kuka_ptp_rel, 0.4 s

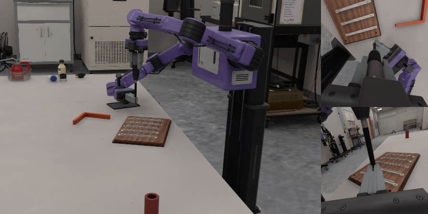R joints 37 49 121 87 -3 -80 99, 457 -94 92, -17 99 -1, 99 17 0, 2. L joints 113 2 84 78 78 110 -106, 455 -86 256, 0 0 -100, 58 -82 0, 32. Torso joints 687. Base. Camera 1130 1771 667, -38 -88 -29, -92 39 4

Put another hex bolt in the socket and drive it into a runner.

R: PTP_REL {A1 0.06, A2 0.18, A3 -0.08, A4 0.28, A5 -0.17, A6 0.23, A7 0.05}
R: GRIP(10.4)
L: PTP_REL {A1 0.07, A2 0.17, A3 0.05, A4 0.23, A5 0.01, A6 0.04, A7 0.05}
L: GRIP(21.9)
